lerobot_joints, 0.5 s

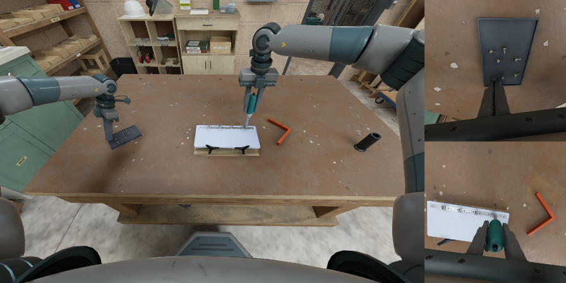R joints 104 30 -101 91 -79 86 -121, 650 -155 164, 0 -1 -100, 1 -100 1, 32. L joints 97 49 -120 75 -87 92 -18, 597 524 19, -31 28 -91, -67 -74 0, 3. Torso joints 598. Base. Camera 132 2 559, 64 1 -77, 2 -100 0
{"right_j1.pos": 104.0, "right_j2.pos": 30.3, "right_j3.pos": -100.8, "right_j4.pos": 91.4, "right_j5.pos": -78.7, "right_j6.pos": 86.4, "right_j7.pos": -120.9, "right_grip.pos": 25, "left_j1.pos": 97.4, "left_j2.pos": 49.0, "left_j3.pos": -119.6, "left_j4.pos": 75.3, "left_j5.pos": -86.7, "left_j6.pos": 91.6, "left_j7.pos": -17.5, "left_grip.pos": 2, "t1.pos": 598.3, "forward.pos": 0.0, "left.pos": 0.0, "turn_left.pos": 0.0}

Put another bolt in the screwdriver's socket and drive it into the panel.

{"right_j1.pos": 103.2, "right_j2.pos": 30.5, "right_j3.pos": -100.9, "right_j4.pos": 91.1, "right_j5.pos": -78.9, "right_j6.pos": 85.9, "right_j7.pos": -121.4, "right_grip.pos": 0, "left_j1.pos": 99.5, "left_j2.pos": 49.5, "left_j3.pos": -115.8, "left_j4.pos": 80.8, "left_j5.pos": -82.3, "left_j6.pos": 92.8, "left_j7.pos": -17.2, "left_grip.pos": 0, "t1.pos": 598.1, "forward.pos": 0.1, "left.pos": 0.1, "turn_left.pos": 0.0}
